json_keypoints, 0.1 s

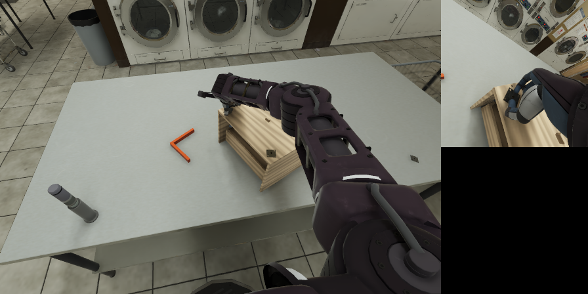R 651 -326 196, 0 -1 -100, 73 -69 1, 8, tips 14 25 91, 15 54 91, 5 38 53, -8 36 47, -18 35 43. Base. Head -26 51. Camera 120 -36 735, 56 -27 -78, -44 -90 0
{"arm": {"points": [650.5, -324.9, 316.2, 640.6, -316.3, 196.1, 661.0, -335.6, 196.3], "thumb": [14.2, 25.0, 90.7], "index": [14.9, 53.8, 91.4], "middle": [5.5, 37.7, 52.8], "ring": [-8.4, 35.7, 46.9], "little": [-18.2, 34.9, 42.7]}, "base": [0.0, 0.0, 0.000], "head": [-0.450, 0.897]}

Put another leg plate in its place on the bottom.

{"arm": {"points": [649.7, -325.0, 314.3, 642.8, -319.2, 194.2, 657.3, -333.0, 194.4], "thumb": [14.2, 28.0, 88.7], "index": [14.9, 50.8, 89.4], "middle": [5.5, 37.7, 53.8], "ring": [-8.9, 35.1, 47.4], "little": [-18.2, 34.9, 43.7]}, "base": [0.0, 0.2, 0.000], "head": [-0.448, 0.897]}
